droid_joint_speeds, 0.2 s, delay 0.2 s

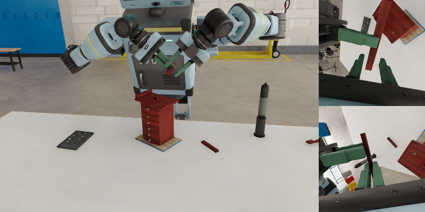R joints 105 12 -61 96 -91 72 -100, 469 120 344, 0 72 -69, 1 -69 -72, 7. L joints 131 51 -95 98 -47 64 42, 511 138 347, 0 -71 -71, -1 71 -71, 36. Torso joints 420. Base. Camera 1378 272 575, -90 -19 -38, -20 98 -4

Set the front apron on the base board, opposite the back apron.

[0.00, 0.00, 0.00, 0.00, 0.00, 0.00, 0.00, 1.00, 0.02, 0.11, 0.05, -0.06, 0.24, 0.14, 0.21, 0.68, 0.000, 0.000, 0.000, 0.00]
